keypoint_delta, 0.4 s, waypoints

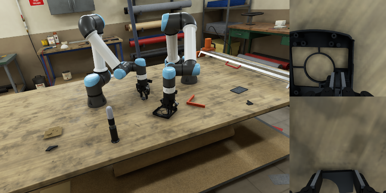R -69 660 1333, 0 100 0, 68 0 -74, 53. L 104 649 1067, -1 100 9, 82 6 -57, 8. Camera 684, -4 45 89, 100 9 0

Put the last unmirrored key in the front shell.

R500499499504499497498499503 L500499500504500497496500503
